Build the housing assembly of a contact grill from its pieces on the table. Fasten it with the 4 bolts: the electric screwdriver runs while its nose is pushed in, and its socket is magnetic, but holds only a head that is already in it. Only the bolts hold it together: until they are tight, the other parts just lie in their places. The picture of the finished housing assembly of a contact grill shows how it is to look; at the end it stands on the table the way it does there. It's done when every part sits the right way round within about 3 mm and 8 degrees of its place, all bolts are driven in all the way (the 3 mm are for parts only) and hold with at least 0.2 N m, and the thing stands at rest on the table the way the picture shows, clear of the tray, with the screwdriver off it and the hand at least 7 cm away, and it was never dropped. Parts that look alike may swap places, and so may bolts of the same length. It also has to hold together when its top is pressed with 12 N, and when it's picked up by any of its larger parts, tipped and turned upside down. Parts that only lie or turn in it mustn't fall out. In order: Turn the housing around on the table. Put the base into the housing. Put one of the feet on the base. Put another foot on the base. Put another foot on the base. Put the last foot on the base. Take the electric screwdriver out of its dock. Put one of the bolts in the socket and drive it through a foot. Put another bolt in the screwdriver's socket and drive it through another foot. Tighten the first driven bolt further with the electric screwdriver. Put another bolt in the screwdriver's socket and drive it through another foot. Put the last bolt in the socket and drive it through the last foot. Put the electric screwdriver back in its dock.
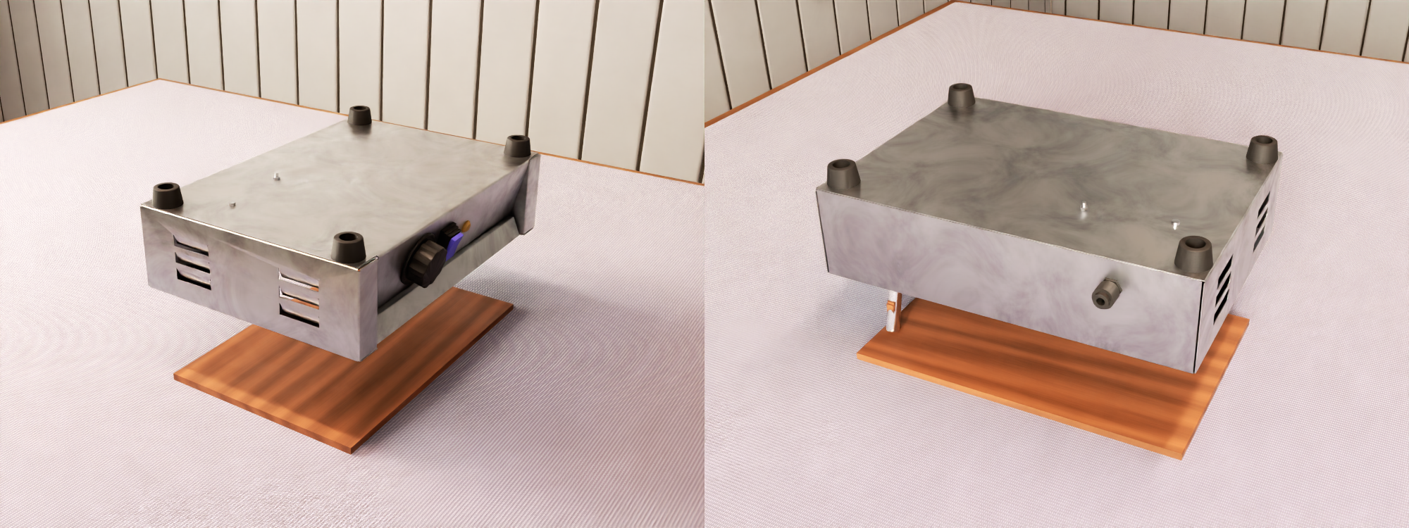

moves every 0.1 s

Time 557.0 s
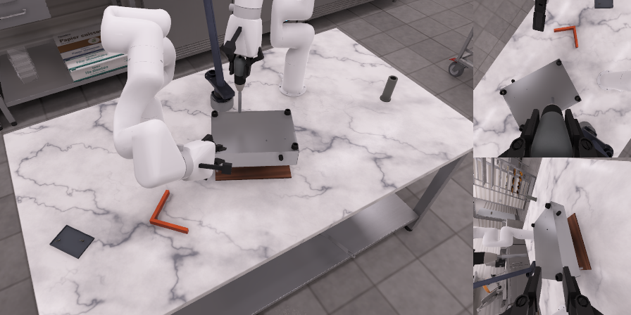C549 R487698426556550566491583445030e436628480 L500666481488596475411501545036e555622591

R496502506496502483500 L479506515500518500500
R496502509495502482500 L479505516500517501500
R495503511494502483500 L480506515501517500500
R494502513493502484500 L479505515500517500500
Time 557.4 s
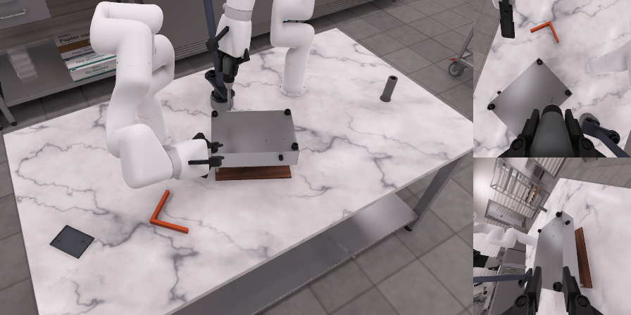C549 R485699430569538561510579439030e431626483 L491669487481596479426500567036e556622592

R495502516492501484500 L479505514500517500500
R494502517491501485500 L481506513500517501500
R493503519491501486500 L483507511500517500500
R492503522490501486500 L485507511500517500500
